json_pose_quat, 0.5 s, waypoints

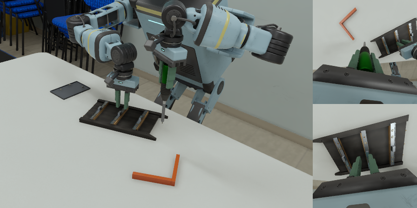R 458 45 828, 0 -1 -100, 38 -93 0, 22. L 499 266 1021, 2 0 -100, -33 -94 0, 31. Base. Camera 1242 784 1461, -70 -51 -50, -63 77 8
{"right": {"position": [0.458, 0.045, 0.828], "rotation": [0.003, 0.981, 0.192, -0.002], "gripper": 0.022}, "left": {"position": [0.499, 0.266, 1.021], "rotation": [0.000, -0.986, 0.169, -0.009], "gripper": 0.031}, "base": [0.000, 0.000, 0.000]}

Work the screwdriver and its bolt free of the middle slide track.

{"right": {"position": [0.488, 0.053, 0.825], "rotation": [0.111, 0.975, 0.191, 0.019], "gripper": 0.026}, "left": {"position": [0.500, 0.316, 1.024], "gripper": 0.000}}
